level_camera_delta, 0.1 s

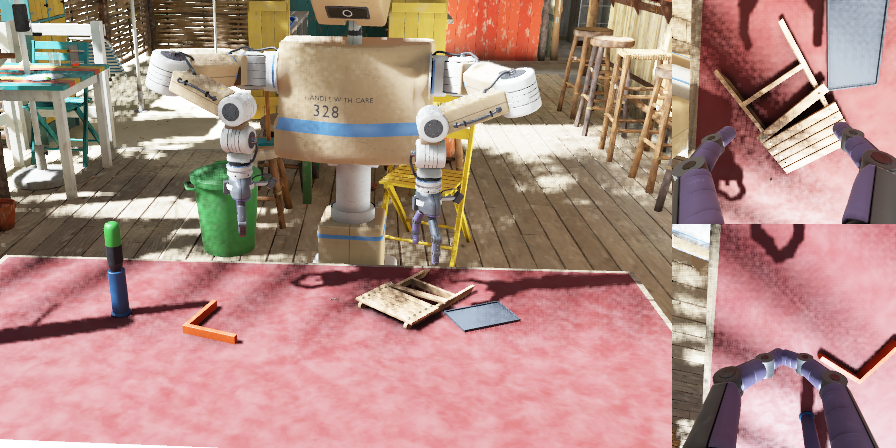R -226 676 1623, -1 100 -1, 17 0 -99, 0, tips 0 -6 144, 0 1 143. L 217 695 1577, 0 100 0, 27 0 -96, 106, tips 0 62 146, 0 -61 146. Base. Camera 828, 0 37 93, 100 0 0

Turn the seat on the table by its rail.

R500500500t500517491i500478486 L499504500500500500501t500500499i500500500 B500500500
